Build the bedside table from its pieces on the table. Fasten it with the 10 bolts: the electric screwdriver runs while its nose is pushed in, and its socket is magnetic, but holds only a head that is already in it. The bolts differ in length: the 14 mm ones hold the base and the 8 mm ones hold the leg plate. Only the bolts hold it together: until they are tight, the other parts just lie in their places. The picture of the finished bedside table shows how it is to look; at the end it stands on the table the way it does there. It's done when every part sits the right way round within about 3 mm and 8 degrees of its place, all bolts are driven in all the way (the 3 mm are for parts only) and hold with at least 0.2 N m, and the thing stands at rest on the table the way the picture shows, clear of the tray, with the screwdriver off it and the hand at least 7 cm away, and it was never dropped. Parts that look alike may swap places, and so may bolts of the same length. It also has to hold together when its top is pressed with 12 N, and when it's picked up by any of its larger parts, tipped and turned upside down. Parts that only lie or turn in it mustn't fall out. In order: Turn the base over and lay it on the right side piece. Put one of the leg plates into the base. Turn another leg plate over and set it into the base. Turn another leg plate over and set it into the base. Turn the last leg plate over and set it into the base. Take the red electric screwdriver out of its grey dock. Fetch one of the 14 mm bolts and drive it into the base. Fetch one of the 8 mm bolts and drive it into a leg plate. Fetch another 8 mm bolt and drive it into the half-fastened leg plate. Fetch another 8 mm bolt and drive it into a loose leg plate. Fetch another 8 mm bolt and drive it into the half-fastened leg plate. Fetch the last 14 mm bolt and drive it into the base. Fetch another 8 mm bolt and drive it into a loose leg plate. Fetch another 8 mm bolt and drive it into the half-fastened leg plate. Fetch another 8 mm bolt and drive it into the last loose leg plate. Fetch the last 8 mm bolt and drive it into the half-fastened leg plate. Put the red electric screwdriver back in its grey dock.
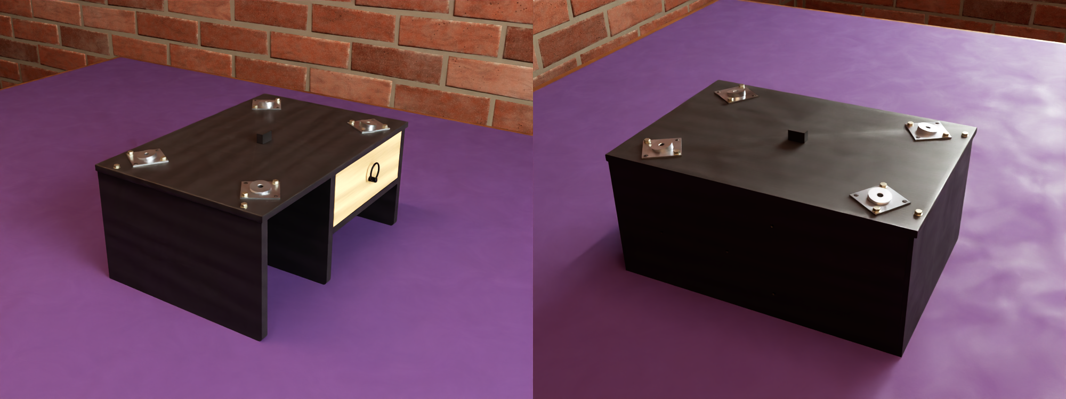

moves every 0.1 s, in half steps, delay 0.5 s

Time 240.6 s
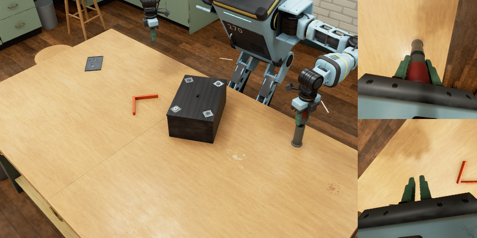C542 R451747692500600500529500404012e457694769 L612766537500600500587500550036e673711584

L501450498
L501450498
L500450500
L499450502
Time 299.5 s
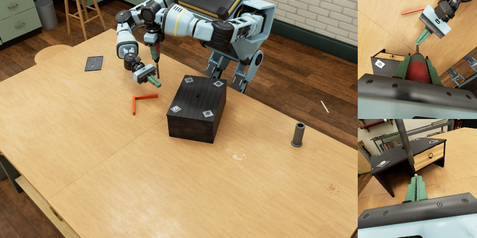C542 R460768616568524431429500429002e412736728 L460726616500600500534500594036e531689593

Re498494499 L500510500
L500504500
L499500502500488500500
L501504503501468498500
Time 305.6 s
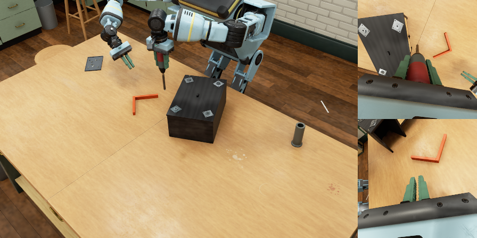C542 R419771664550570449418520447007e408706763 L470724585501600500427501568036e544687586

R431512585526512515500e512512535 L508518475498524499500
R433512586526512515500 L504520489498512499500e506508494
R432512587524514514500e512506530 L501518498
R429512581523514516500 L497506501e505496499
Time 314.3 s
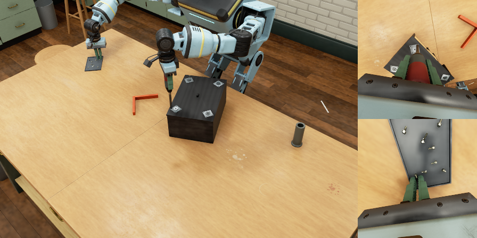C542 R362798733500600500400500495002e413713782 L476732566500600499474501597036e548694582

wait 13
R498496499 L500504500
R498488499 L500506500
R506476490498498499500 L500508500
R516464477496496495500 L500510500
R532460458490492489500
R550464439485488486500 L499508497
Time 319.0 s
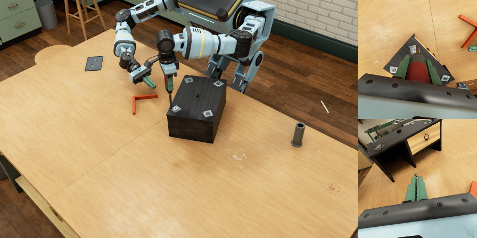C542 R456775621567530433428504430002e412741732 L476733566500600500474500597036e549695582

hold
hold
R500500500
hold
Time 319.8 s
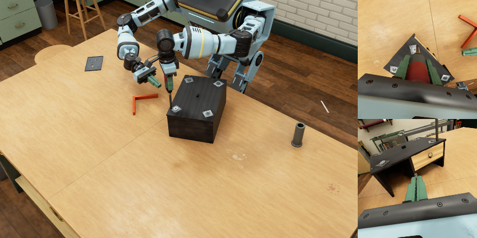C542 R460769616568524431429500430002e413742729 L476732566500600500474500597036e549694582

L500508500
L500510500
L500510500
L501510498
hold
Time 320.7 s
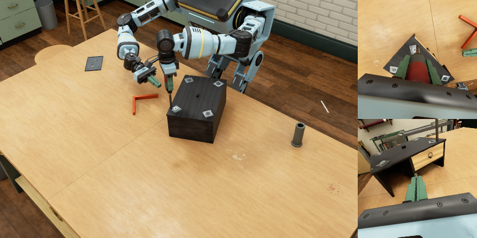C542 R460769616568524431429500430002e413742729 L476733566500600499473501596036e549695582

hold
hold
L500506500
L501504498
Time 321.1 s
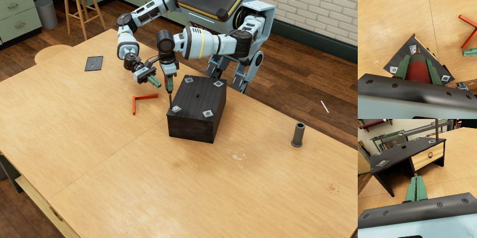C542 R460769616568524431429500430002e413742729 L476733566500600499474501597036e549695582

L501502498
L501500498
L500500500
hold
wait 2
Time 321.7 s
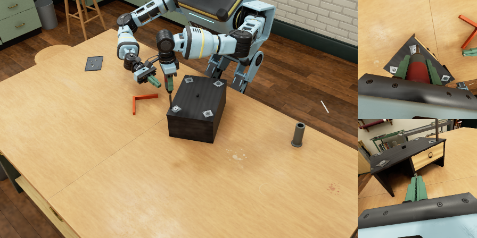C542 R460769616568524431429500430002e413742729 L476733566500600500474500597036e549695582

L501502498
hold
hold
hold
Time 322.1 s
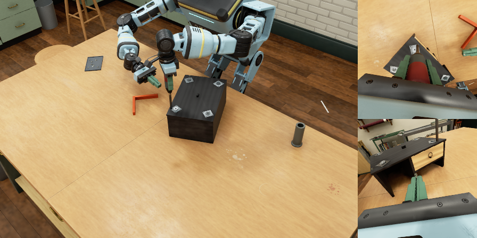C542 R460769616568524431429500430002e413742729 L476732566500600499474501597036e549694582

hold
L500496500
L500488500
L502472501
L501458505
L496460519500506500500
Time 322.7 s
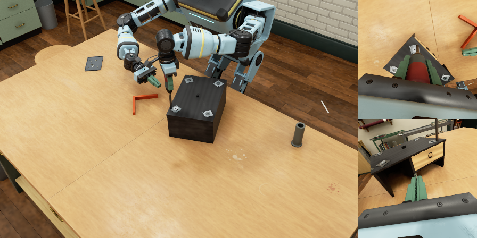C542 R460769616568524431429500430002e413742729 L476732566500600500474500597036e549694582

L490468533500512500500
L483478553500520500500
L476486572500526500500
L474492587500530500500e483488513
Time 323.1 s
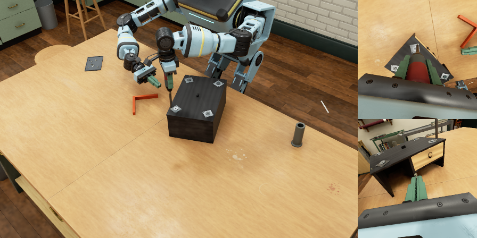C542 R460769616568524431429500430002e413742729 L476728566500600500474500597036e548692583

L473494596500532500500
L471496597500532500500
L470496594502532501500
L472498590502532501500e470482524
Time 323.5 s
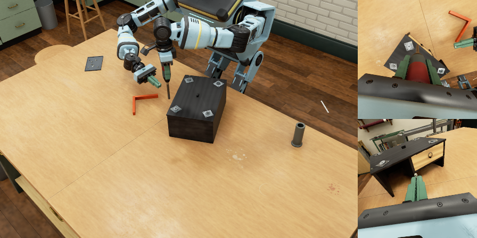C542 R460769616568524431429500430002e413742729 L472723577500600499488501599036e545690585

L476498583500530500500e472474528
L480500572500526500500
L485508556500520500500
L491514534500512500500
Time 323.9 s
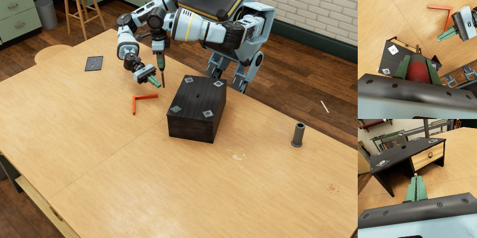C542 R460769616568524431429500430002e413742729 L466722598500600499513501599036e539688589

L497514517
L499508506
L499504502
hold
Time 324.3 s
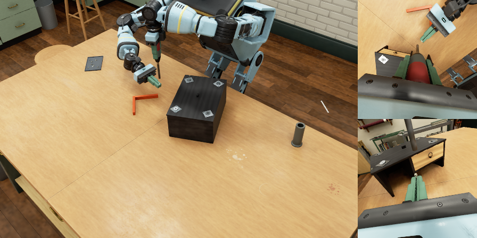C542 R460769616568524431429500430002e413742729 L461723614500600499532501595036e533685594

hold
hold
hold
hold
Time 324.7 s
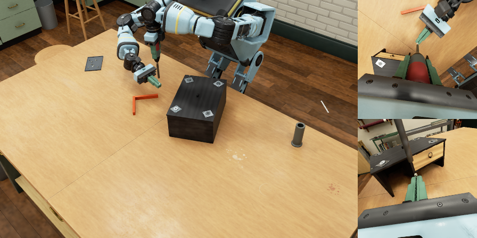C542 R460769616568524431429500430002e413742729 L461726616500600499534501594036e532686594

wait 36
L500502500
L500508500
L501518498
L501526498
L503528499
L500520500
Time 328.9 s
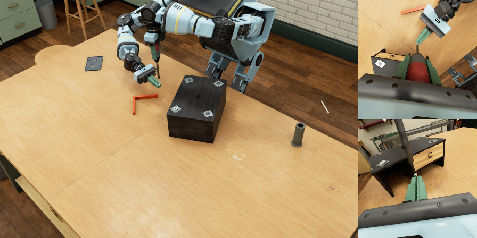C542 R460769616568524431429500430002e413742729 L461726616500600499534501594036e532686594

L500512500
L500508500
L500504500500492500500
R500498500 L500500500500474500500
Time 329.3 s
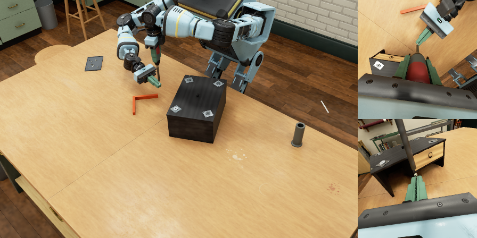C542 R460769616568524431429500430002e413742729 L461731616500600499534501594036e533689592

L499498502500454500500
L499500502500440500500e502486504
L499500502500432500500
L500500500500430500500
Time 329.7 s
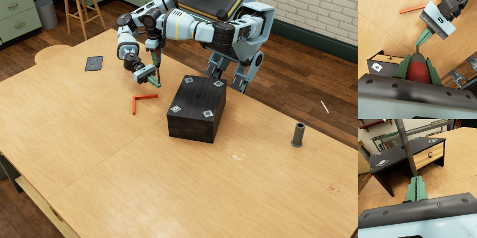C542 R460769616568524431429500430002e413742729 L461734616500600499532500595036e532690592

L499500502500432500500
L499498502500432500500
L501498503499430502500
L501498503499430502500
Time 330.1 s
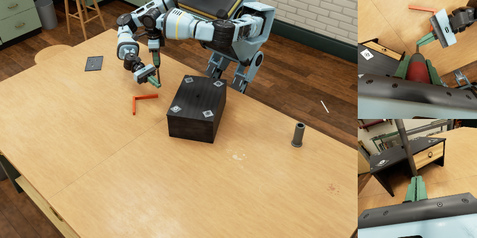C542 R460769616568524431429500430002e413742729 L460734616500600499490501599036e533688593

L499498502500430500500
L499498502500430500500e501484505
L499500502500430500500
L500498500500430500500
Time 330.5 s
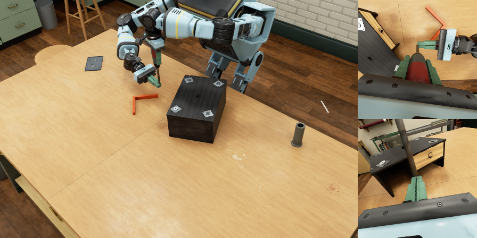C542 R460769616568524431429500430002e413742729 L460734617500600499441501581036e533686593

L500500500500432500500
L500500500500438500500
L500500500500448500500
L500500500500462500500
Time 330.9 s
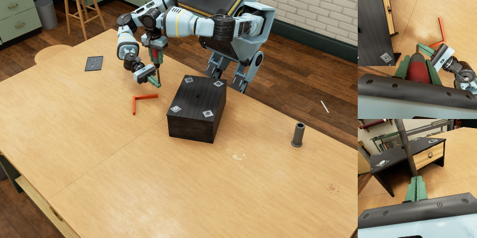C542 R460768616568524431429500430001e413742729 L460734617500600499408501539036e533683594

L500500500500478500500
L500500500500490500500
hold
hold
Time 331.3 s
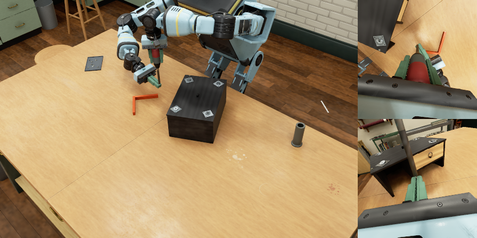C542 R460769616568524431429500430002e413742729 L460734617500600499400500493036e534681595

hold
hold
hold
hold
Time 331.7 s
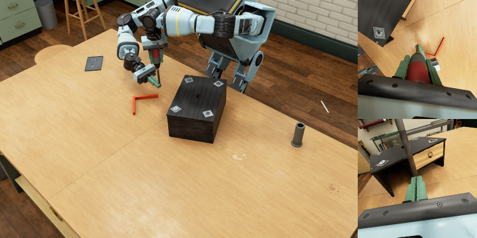C542 R460769616568525431429500430002e413742729 L460734617500600499402500483036e534681595

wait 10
R500500500498500499514
hold
hold
hold
R498500503 L500494500
R493498508 L500488500
R484496516504500500493 L500478500
R472496528511502497500 L502468501
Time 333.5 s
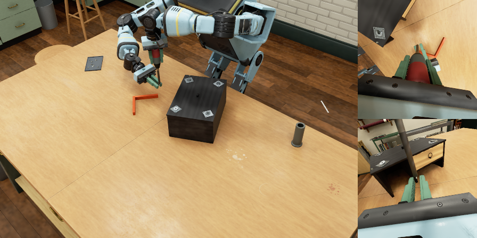C542 R460769616568524431429499430016e413742729 L460734617500600499402500483036e534681595

R458496543520506493500 L503462499500502500500
R446498559534510490500 L505460491500508500500
R439500568544514489500 L512466477500520500500
R434502572549518487500e480424553 L520476458500534500500e524494486
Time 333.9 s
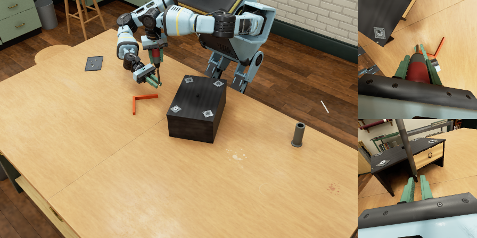C542 R458768617568525431429500430007e412741731 L460732617500600500402500483036e534680595

R434502577550520486500 L529486443500548500500
R433502579552522487500 L534492432500556500500
R431506578551526488500 L536496424500562500500
R429506577550528490500 L536496419500564500500
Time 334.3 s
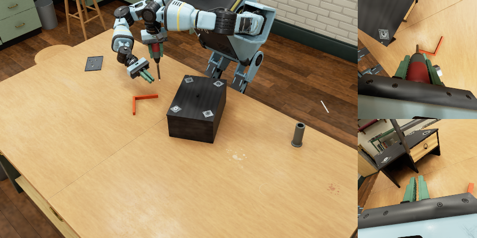C542 R447768630565536433424521438007e408731742 L461724614500600500400500490036e535678595

R428508578548530489500e503450541 L536498419500564500500
R428508578547532491500 L538500420500564500500e537516478
R430508579546534493500e508464537 L541500420498564499500
R429504577545536494500 L537496422499564502500
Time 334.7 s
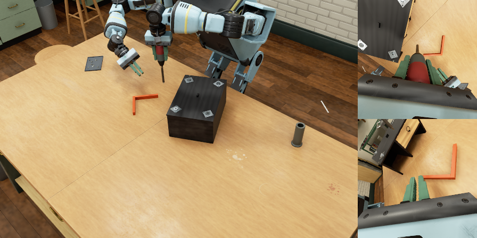C542 R432769647558555440419548466007e406717754 L468723600500600500405500531036e543680589

R430510582545538494500 L537506426500562500500
R429506581543540498500 L534502434500558500500
R430508582542540499500e510494534 L529508447498546499500
R433508579539542500500 L519518465498530499500
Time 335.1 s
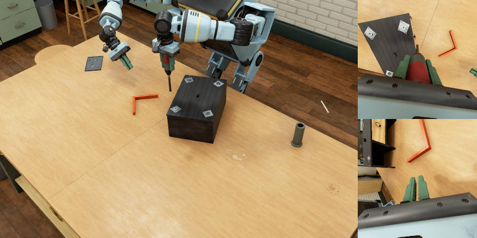C542 R416770664549571449420560506007e407707763 L477722582500600500431500572036e552684584

R430510579538544502500e509506528 L508524482500518500500
R427512580536546505500 L504520493e509504496
R427516580534548506500e507504520 L501512498
R428518578533548508500 L499504502
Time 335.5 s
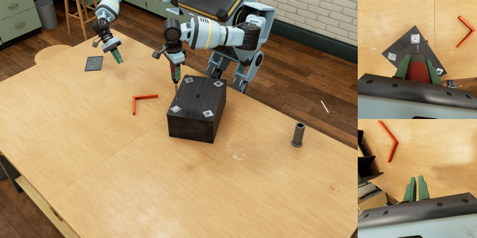C542 R401772682538584461430553548007e410704772 L484724567500600500466500594036e557688581

R430524579530548508500
R428524574528548512500e503512511 L500498500
R431530573528548512500
R435536571525548513500
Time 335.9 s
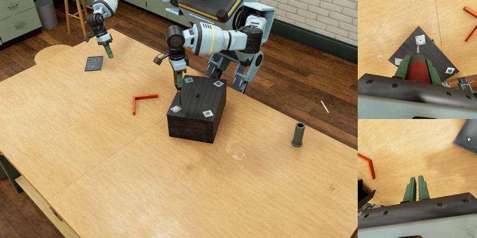C542 R385775700524594474453534581007e412705778 L486728565500600500474500597036e559690580

R444538562520544514500
R460540548516532512500
R474534529509520508500
R488524512504510505500
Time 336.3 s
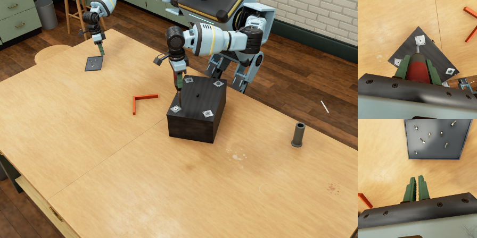C542 R370781717510599489486512598007e412707780 L486730565500600500474500597036e559691580

R498514503
hold
R500502500
hold
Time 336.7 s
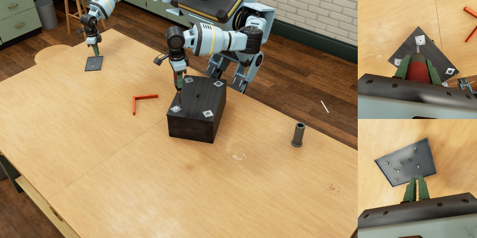C542 R361789727501600499511501599007e412709779 L486729565500600500474500597036e559691580

hold
hold
hold
hold
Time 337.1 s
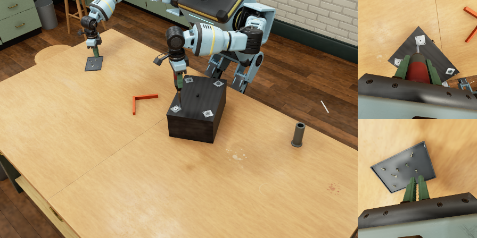C542 R360791728500600500512500599007e412710779 L486729565500600500474500597036e559691580

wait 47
R499502502
R499506502 L501498503
R499512502
R500518500e500514500 L500500500
R500520500 L500502500
R501520503 L499504502
R499514502 L499502502
R502514501 L499506502
R500512500 L500506500
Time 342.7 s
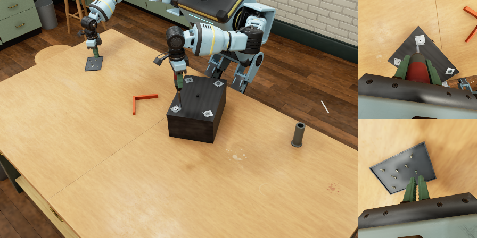C542 R360793728500600500512500599007e412711779 L486729565500600500474500597036e559691580

R500508500 L500510500
R500504500 L500510500
L500510500
hold
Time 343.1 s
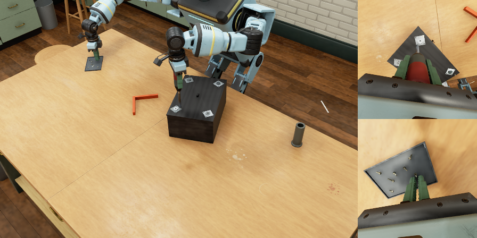C542 R360797728500600500512500599007e411713778 L486730565500600500474500597036e559692580

hold
hold
R500502500500500500493
hold
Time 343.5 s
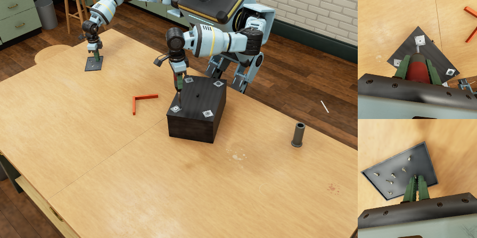C542 R360798728500600500512500599007e411713778 L486731565500600499474501597036e559692580

hold
R499502497
hold
hold
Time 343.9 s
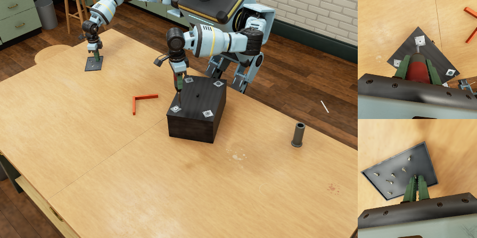C542 R360798728500600500512500599007e411713778 L486731565500600499474501597036e559692580

hold
hold
hold
hold
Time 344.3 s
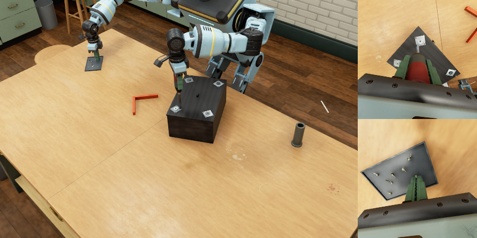C542 R360798728500600500512500599002e411713778 L486732565500600499474501597036e559692580

hold
hold
hold
hold
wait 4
